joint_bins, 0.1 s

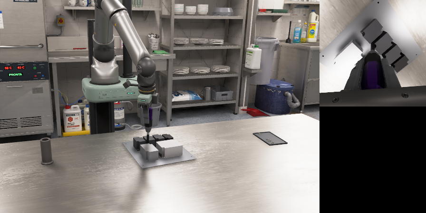R joints 10 42 24 105 -16 43 -36, 518 93 153, -12 7 -99, -84 53 14, 30. Torso joints 584. Base. Camera 1755 -285 595, -90 31 -29, 32 95 2

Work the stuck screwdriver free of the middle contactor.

128 128 128 128 128 128 128 0 128 128 128 128
